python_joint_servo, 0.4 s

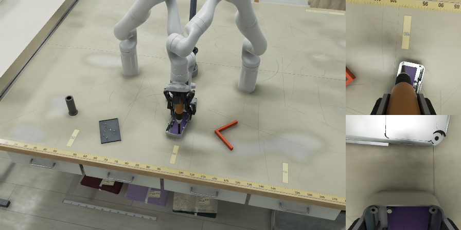R joints 56 41 3 107 15 28 -75, 371 26 30, 18 -2 -98, 12 99 0, 79. L joints 36 31 3 80 -2 68 -38, 484 39 221, 1 0 -100, 9 -100 0, 36. Camera 1592 259 1328, -68 -15 -72, -21 98 -1
right.servo_j([0.983, 0.724, 0.048, 1.863, 0.266, 0.484, -1.302])
right.gripper.move(0.079)
left.servo_j([0.634, 0.549, 0.054, 1.394, -0.026, 1.193, -0.666])
left.gripper.move(0.036)

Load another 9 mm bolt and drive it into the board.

right.servo_j([0.981, 0.740, 0.046, 1.865, 0.266, 0.468, -1.301])
right.gripper.move(0.070)
left.servo_j([0.634, 0.550, 0.053, 1.398, -0.028, 1.192, -0.665])
left.gripper.move(0.000)
